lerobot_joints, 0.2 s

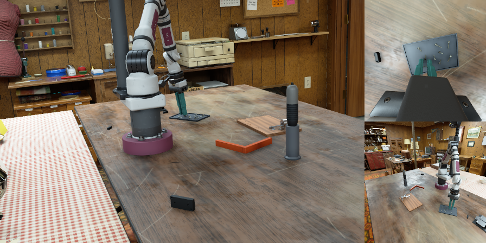R joints -58 41 111 -22 26 47, 239 330 26, 15 5 -99, 31 -95 0, 10. Camera -315 -1402 450, 29 92 -25, 95 -32 -7
{"j1.pos": -57.5, "j2.pos": 40.6, "j3.pos": 111.1, "j4.pos": -21.8, "j5.pos": 25.7, "j6.pos": 46.6, "grip.pos": 13}

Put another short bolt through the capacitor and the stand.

{"j1.pos": -57.5, "j2.pos": 41.8, "j3.pos": 111.0, "j4.pos": -22.3, "j5.pos": 24.4, "j6.pos": 47.7, "grip.pos": 13}
